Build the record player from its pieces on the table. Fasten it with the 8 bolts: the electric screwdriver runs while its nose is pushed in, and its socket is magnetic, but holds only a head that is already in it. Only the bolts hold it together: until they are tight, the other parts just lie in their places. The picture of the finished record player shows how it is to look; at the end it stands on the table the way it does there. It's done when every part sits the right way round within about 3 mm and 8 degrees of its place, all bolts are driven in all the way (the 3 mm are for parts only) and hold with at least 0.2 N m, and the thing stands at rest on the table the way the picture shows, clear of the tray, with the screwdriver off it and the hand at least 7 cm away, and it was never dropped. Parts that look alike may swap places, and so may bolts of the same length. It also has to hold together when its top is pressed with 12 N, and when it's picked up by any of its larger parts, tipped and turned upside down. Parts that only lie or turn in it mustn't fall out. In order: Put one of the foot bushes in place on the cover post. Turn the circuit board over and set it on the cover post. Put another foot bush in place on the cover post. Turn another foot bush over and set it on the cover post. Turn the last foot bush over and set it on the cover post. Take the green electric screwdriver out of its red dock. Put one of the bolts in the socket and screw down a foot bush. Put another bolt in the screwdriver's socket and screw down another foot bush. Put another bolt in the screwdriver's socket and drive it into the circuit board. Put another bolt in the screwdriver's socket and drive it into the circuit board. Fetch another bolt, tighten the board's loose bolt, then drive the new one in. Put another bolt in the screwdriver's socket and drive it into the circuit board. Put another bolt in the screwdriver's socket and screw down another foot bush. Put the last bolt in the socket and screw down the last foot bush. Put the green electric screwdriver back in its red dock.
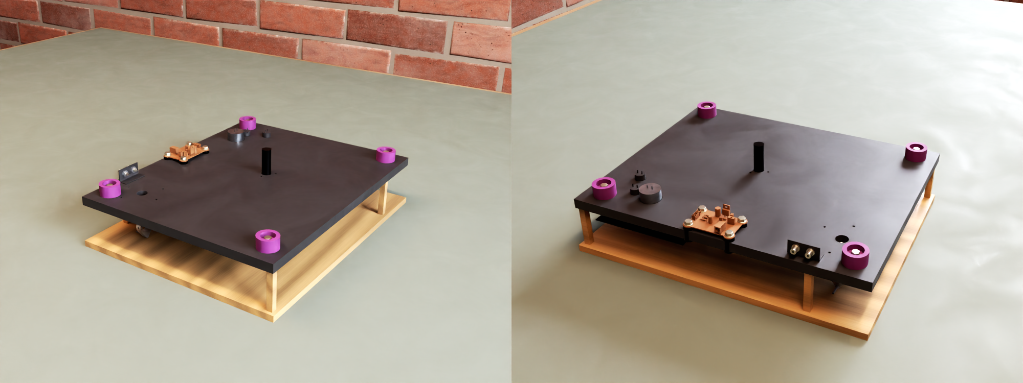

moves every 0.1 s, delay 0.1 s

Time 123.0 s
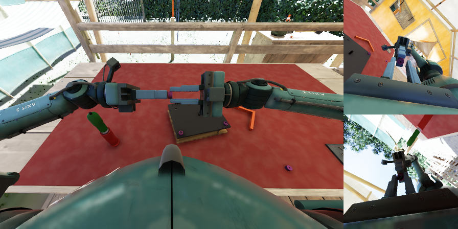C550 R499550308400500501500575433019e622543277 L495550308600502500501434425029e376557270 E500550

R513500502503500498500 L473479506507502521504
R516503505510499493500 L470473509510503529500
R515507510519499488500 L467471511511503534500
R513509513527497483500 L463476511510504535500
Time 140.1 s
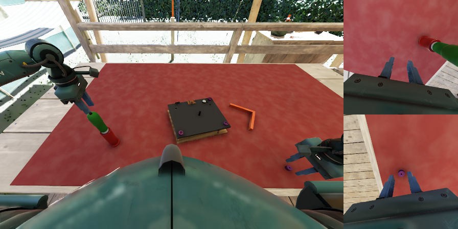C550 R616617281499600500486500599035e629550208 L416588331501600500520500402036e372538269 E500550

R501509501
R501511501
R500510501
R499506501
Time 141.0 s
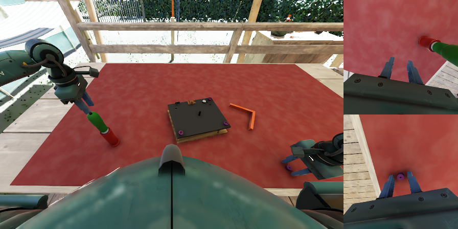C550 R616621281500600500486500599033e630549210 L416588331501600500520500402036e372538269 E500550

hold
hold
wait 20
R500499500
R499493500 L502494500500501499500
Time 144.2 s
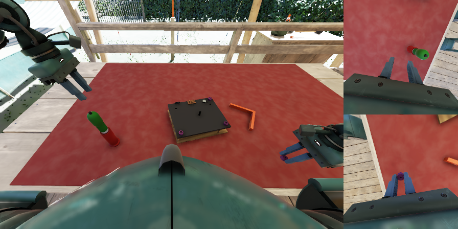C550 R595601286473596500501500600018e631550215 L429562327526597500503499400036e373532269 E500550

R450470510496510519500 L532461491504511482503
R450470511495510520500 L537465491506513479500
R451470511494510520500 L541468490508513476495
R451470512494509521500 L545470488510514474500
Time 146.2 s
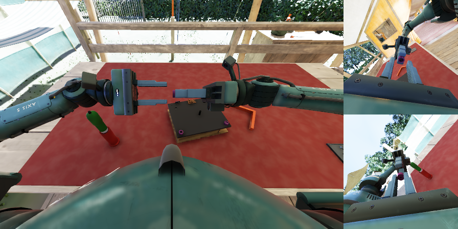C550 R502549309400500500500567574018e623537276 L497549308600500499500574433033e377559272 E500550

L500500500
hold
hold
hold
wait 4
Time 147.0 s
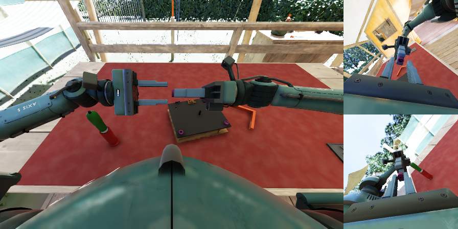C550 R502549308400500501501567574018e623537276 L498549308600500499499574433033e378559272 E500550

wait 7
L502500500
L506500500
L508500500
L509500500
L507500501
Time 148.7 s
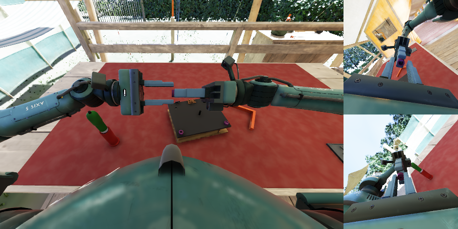C550 R502549308400500501501567574018e623537276 L501549308600500499499574433033e380560276 E500550

hold
hold
hold
hold
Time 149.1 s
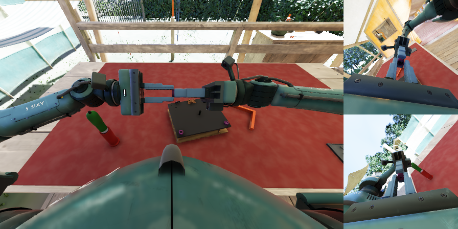C550 R502549308400500501501567574018e623537276 L501549308600500499499574433018e380560276 E500550

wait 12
R500500500500500500515
R500500500500500500511
hold
hold
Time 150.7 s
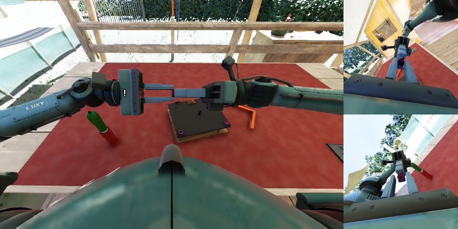C550 R502549308400500501501567574029e623537276 L501549309600500499500574433018e380560276 E500550

hold
R506500500
R513501500500500498500
R519504501500500491500 L495500500
R521509502500500481504 L488501501499500502500
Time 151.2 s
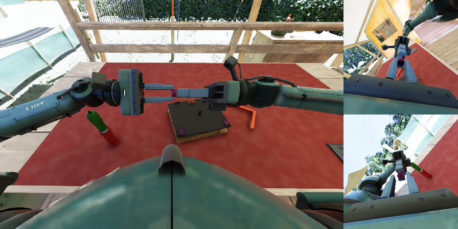C550 R505549308400503501502567574029e626534272 L501549308600500499499574433018e379560275 E500550

R523513503500500472500e503462486 L488505505496500509500
R525516505500500466500e499463490 L493511510493499517500
R529519507500500464500 L498515514490498525500
R532521508500500464500e491467499 L500518517487496530500e510460525
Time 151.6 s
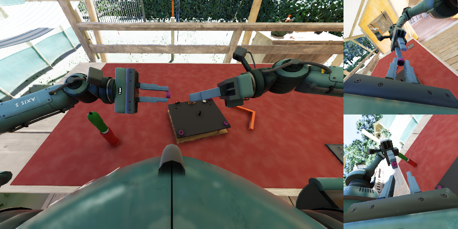C550 R515556310409542500529561574033e626520267 L498553311599517499488568428018e378549277 E500550

R537522509500500463500e491474503 L501518521486494533500
R543526510500500462500e489479507 L501522525486492535500
R547528510500500462500e489485510 L500526528488490536500
R549529509500500463500e489490512 L500529530489489536500
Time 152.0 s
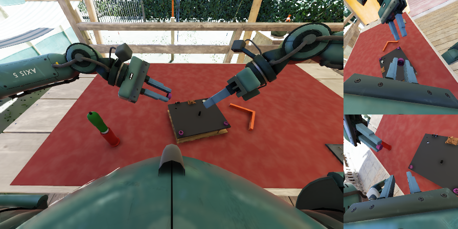C550 R532566314444583500556538574033e622511269 L498562321579561499468541415018e388532291 E500550

R549529509500500466505e491495513 L501531533490487536500
R548531509500500471500e494503513 L502533535492486536500
R544530509499500477500 L502534536494486534500
R538528508499500484500e503516506 L502535537496486531500
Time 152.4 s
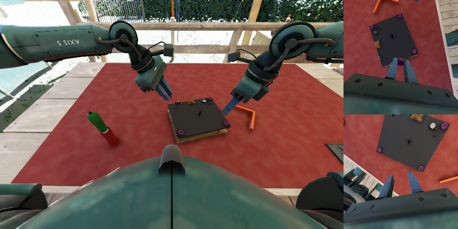C550 R552578317486599501567509574038e620511273 L498575335538593500471512405018e413519305 E500550

R530523506500499490500 L502535536498488526500
R521517504500499494500 L504536534499492518500
R512510503 L505535529499496511500
R505505501500500499503 L504533522500498506500
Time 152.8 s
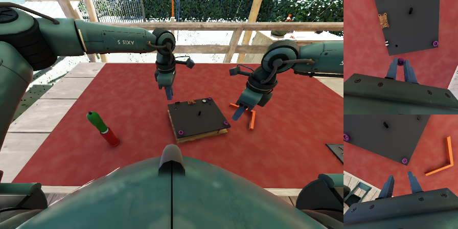C550 R564587320499600500567500574038e621516273 L499590350505600500484501401018e435523312 E500550

L504528514500499503500
R499500499500500500497 L503523507
R499500500 L502516502
L501508500
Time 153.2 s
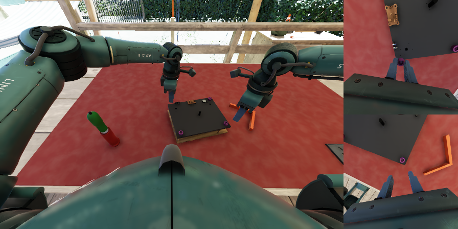C550 R565588320500600500567500574041e621516273 L500601356500600500485500401018e441529313 E500550

L501502500500500500500
R500500500500500500505
R500500500500500500514
hold
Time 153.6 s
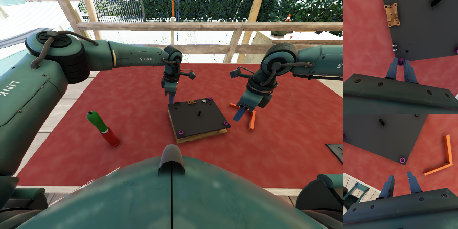C550 R565588320500600500567500574036e621516273 L501602356500600500485500401018e441529313 E500550

L500500499
R500500500500500500489
hold
hold
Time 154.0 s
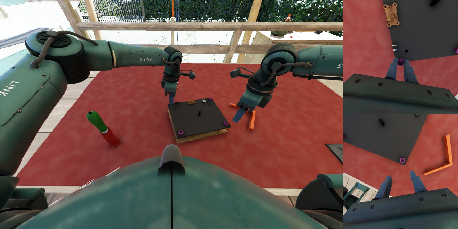C550 R565588320500600500567500574041e621516273 L501602356500600500485500401018e441529313 E500550

hold
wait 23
L500503500
L499509501
L499514501
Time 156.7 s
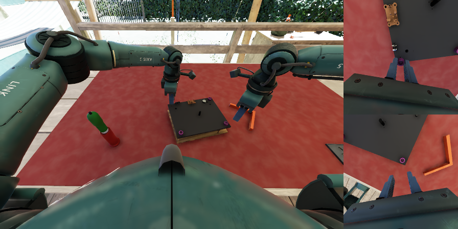C550 R565588320500600500567500574035e621516273 L501603356500600500485500401018e441530313 E500550

L500514500
L501511500
L500508500
L500505500
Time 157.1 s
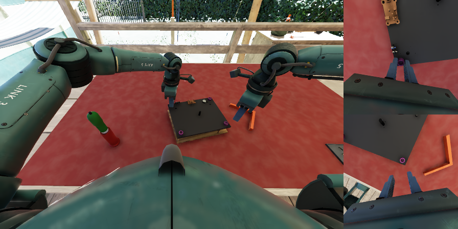C550 R565588320500600500567500574035e621516273 L501608356500600500485500401018e442533313 E500550

hold
hold
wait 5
L500501500500500500515
L500501500500500500511
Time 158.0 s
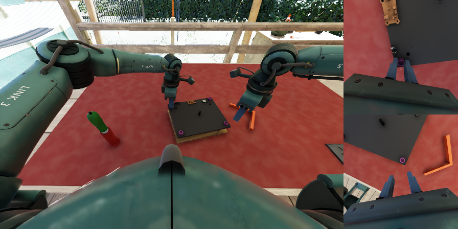C550 R565588320500600500567500574035e621516273 L501609356500600500485500401018e442533313 E500550

hold
hold
L500498500
L500491500
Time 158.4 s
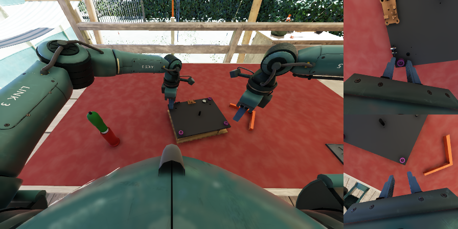C550 R565588320500600500567500574035e621516273 L501609356500600500485500401029e442533313 E500550

L498484499
L492478495
L485476491500500500504
L476473486
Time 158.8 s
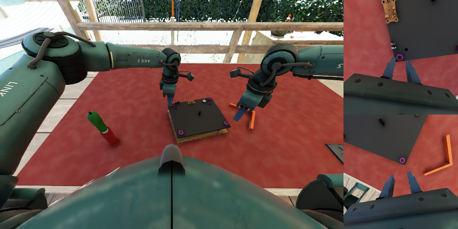C550 R565588320500600500567500574035e621516273 L497600354500600500485500401031e437527313 E500550

L469471481500500500504e463475490
L466471478
R500499500 L465472477
L463473476
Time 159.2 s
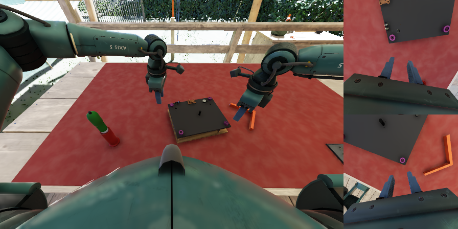C550 R565587320499600500567500574035e621516273 L484588345500600501485501401035e420517307 E500550

L461475476499500500505
L461477475
L463478475499500500503
L462478475e464490472
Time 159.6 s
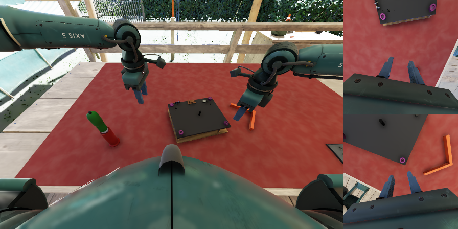C550 R565587320499600500567500574035e622516273 L468577335501600501485501401043e402512297 E500550

L460478475499500501503
L459479475
L459482475499500500503
L459484474
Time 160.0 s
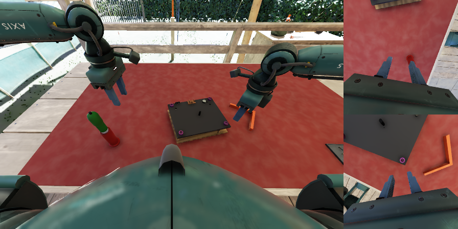C550 R565588320499600500567500574035e621516273 L450569324501600500485500401049e387512283 E500550

L460486473
L463490475
L469495480e480510469
L480502487
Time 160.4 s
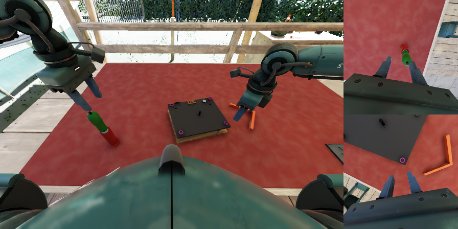C550 R565588320499600500567500574035e622516273 L435565314501600500485500401049e375516268 E500550

L490507493500500501505
L497507498
L499503500500500500497
hold
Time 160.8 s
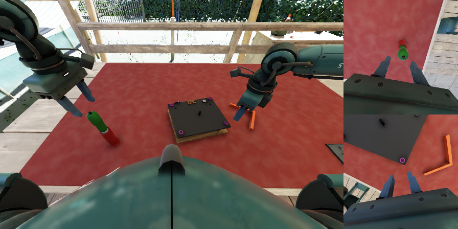C550 R565587320500600500567500574035e621516273 L433567312501600500485500401054e374518265 E500550

hold
hold
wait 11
L502503498
L504507496
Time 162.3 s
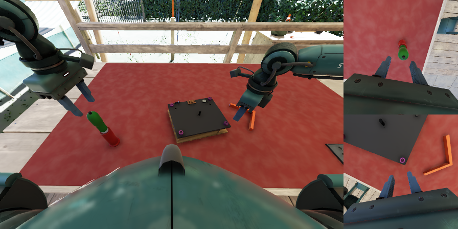C550 R565587320500600500567500574035e621516273 L433567312501600500485501401051e373518265 E500550

L505513495
L504518496
L503522497
L501526499
